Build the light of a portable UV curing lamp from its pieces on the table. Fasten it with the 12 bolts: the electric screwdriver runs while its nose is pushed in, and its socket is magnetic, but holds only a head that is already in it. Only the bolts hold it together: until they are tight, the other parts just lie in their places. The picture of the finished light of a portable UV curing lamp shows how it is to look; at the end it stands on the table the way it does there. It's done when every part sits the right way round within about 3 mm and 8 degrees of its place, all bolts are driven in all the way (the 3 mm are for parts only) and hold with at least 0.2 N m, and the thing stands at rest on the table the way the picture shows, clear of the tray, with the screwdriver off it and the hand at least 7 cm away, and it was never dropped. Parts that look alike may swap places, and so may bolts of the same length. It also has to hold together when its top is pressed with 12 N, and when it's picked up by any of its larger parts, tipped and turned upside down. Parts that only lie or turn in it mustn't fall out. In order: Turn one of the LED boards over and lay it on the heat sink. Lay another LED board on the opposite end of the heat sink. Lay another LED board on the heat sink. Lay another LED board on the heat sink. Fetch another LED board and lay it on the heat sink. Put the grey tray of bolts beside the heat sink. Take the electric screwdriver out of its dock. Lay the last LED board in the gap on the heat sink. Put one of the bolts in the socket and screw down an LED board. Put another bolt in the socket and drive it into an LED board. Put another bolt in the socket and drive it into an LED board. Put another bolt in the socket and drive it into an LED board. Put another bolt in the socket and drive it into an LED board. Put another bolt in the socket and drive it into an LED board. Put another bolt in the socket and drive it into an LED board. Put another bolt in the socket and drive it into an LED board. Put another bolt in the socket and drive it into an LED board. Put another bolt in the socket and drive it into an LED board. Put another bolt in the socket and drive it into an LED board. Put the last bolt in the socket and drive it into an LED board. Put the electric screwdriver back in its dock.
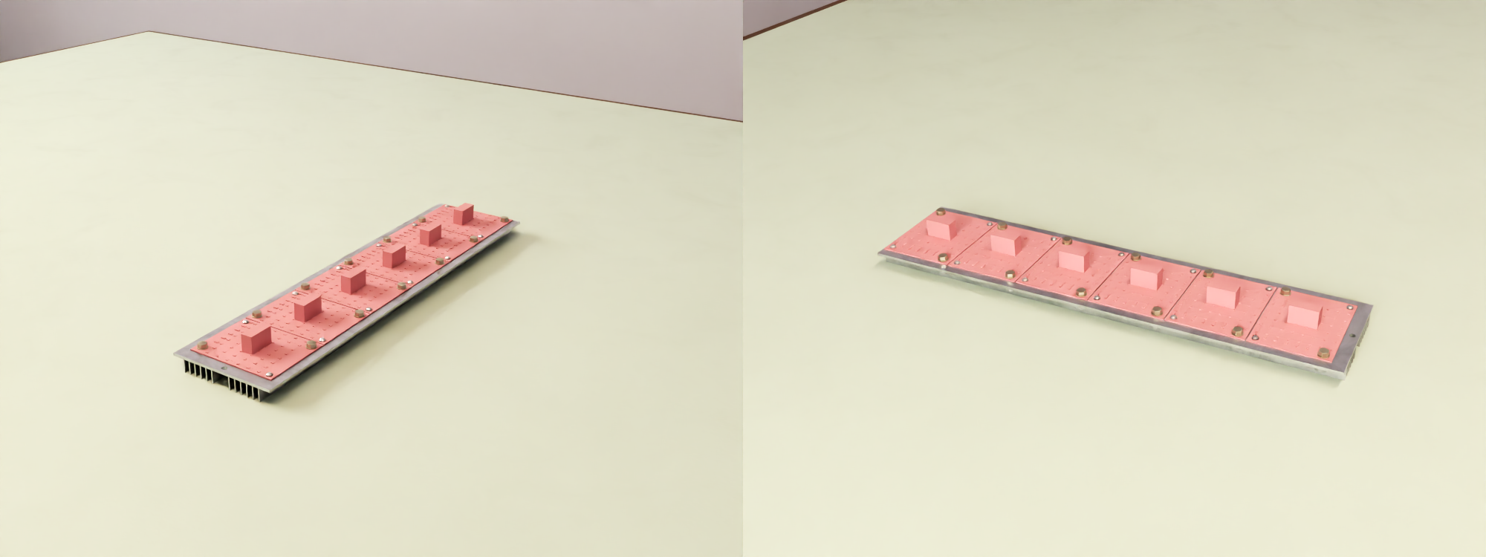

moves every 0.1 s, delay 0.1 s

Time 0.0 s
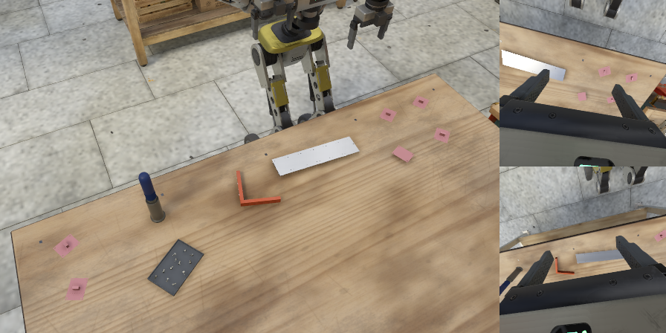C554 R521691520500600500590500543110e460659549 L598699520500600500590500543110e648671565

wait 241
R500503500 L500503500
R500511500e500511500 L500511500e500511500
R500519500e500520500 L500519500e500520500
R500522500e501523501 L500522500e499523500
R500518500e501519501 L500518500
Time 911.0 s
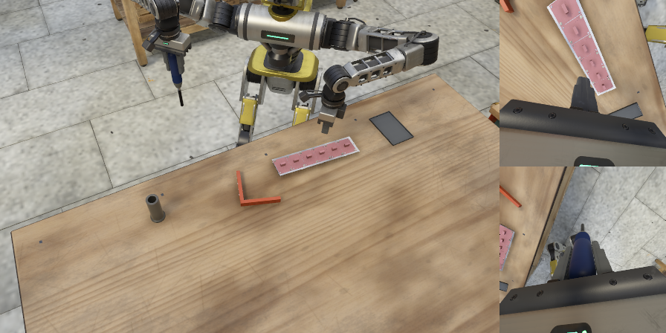C554 R443706497500600500409500541032e414672556 L560740458500600501540499592000e630682488

R499499502500501501500 L498500500 B500500416
R499499501 L499500500 B500500416
R500499501500500500500 B500500417
R501498500 L501500500 B500500418
R501498498 L502500500 B500500420
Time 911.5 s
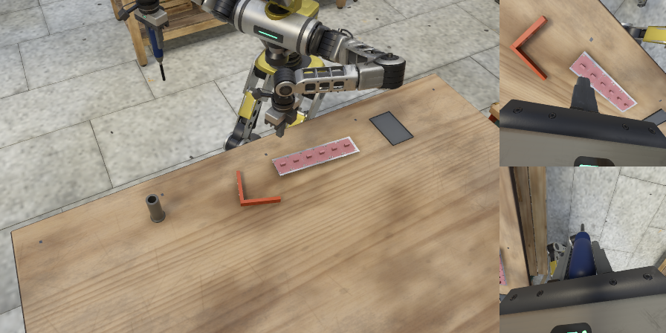C554 R425706531500600500427500568032e416673595 L524740456501600501567499574000e599682462

R501499496500499500500 L504500500 B500500423
R502499495 L505500499500499501500 B500500427
R502499494500499500500 L506500498 B500500431
R502499493500498500500 L507500498500498500500e507498502 B500500436
R501499492500498500500 L507500498 B500500441
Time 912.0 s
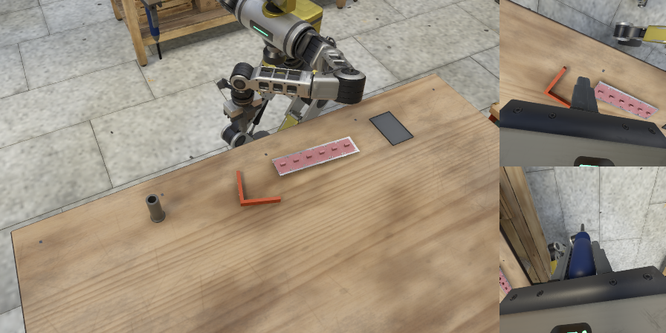C554 R419706560500600500447500585032e429672626 L495740463500600501584500554000e569682448

R501499492500498500500 L507499497500498500500 B500500446
R501499491500498500500 L508500496500498500500 B500500451
R500499490500497500500 L509500496500497500500 B500500457
R500499489500497500500 L510500496500497500500 B500500464
R500499488500497500500e499493490 L511500495500497500500 B500500471
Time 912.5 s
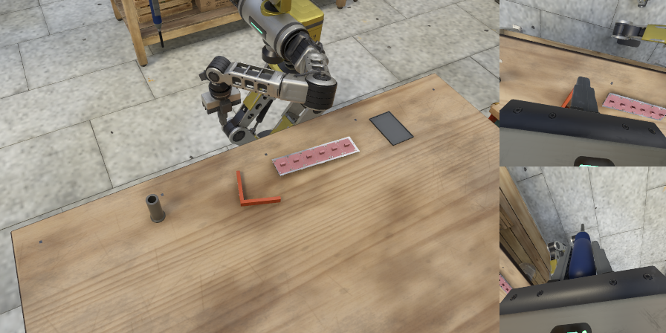C554 R419706577500600500459500591032e441671642 L481740470501600500591499542000e549683443

R499499487500497501500 L511500494500497500500 B500500478
R499498487500497501500 L511500494500497500500 B500500486
R499499487500497500500 L511500494500497500500 B500500493
R500499487500497500500 L511500494500497500500
R500499489500497500500 L510500495500497500500
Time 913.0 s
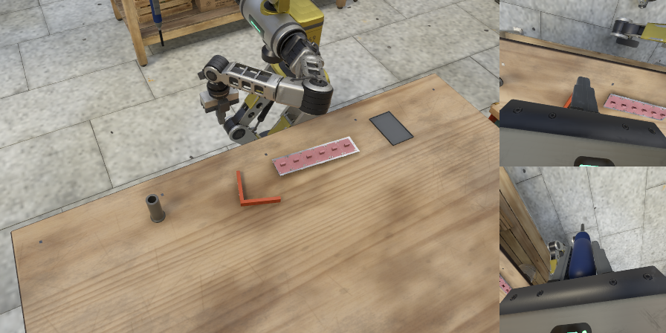C554 R419706577500600500460500591032e445668643 L480740470500600500591499541000e546685441

R500499493 L507500496
R500499496500499500500 L503500498500499500500
L501500499
hold
hold
hold
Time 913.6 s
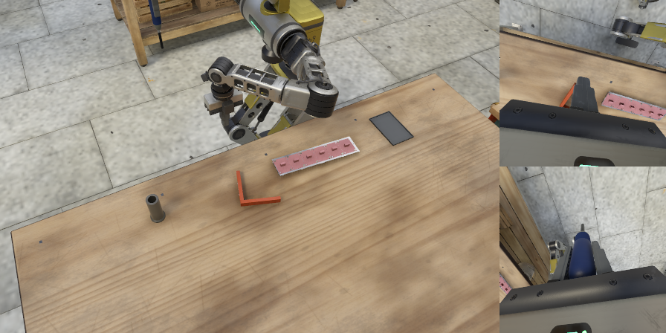C554 R419706574500600500457500590032e444667640 L483740468500600500590500544000e550687441

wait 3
B503500500
B512500500
B527500500
B542500500
B553500499
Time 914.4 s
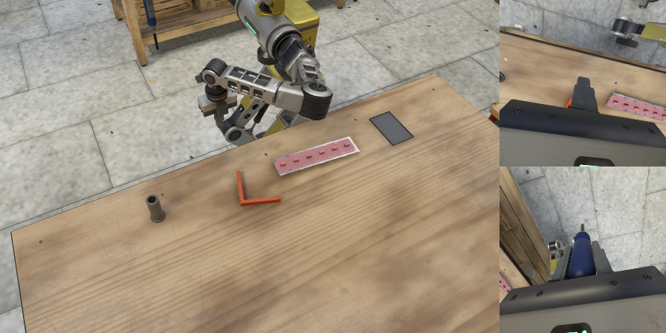C554 R413706571500600500457500590032e439667638 L476740465500600500590500544000e545687439

B556500499
B554500500
B545500500
B533500500
B517500500
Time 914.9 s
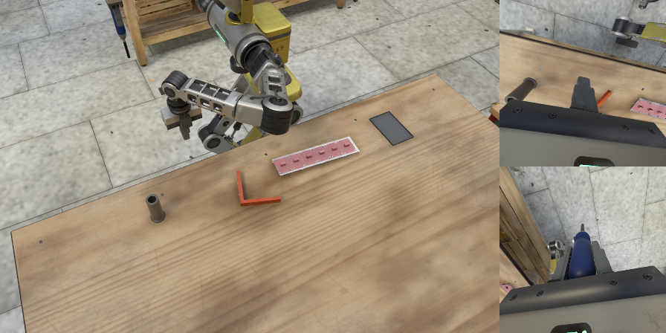C554 R387706559500600500457500590032e414667626 L451740453501600501590499544000e519687427

B504500502
R502498498 L504499500 B498500508
R501498493500498500500 L507499497500498500500 B498500517
R500499487500497500500 L510500494500497500500 B500500526
R500499485500496500500 L513501494500496500500 B501500533
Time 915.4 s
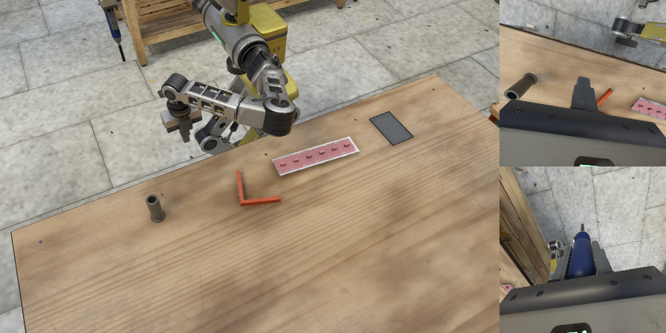C554 R385706552500600500453500588032e408667621 L454740450500600500588499548000e520688425

R501499485500496500500 L514500495500496500500 B501500541
R501499485500497500500 L513500495500497500500 B500500549
R502499486500497501500 L513500496500497500500 B500500556
R503499487500496501500 L513500497500497500500 B500500561
R503499488500497500500 L512500498500497500500 B500500566
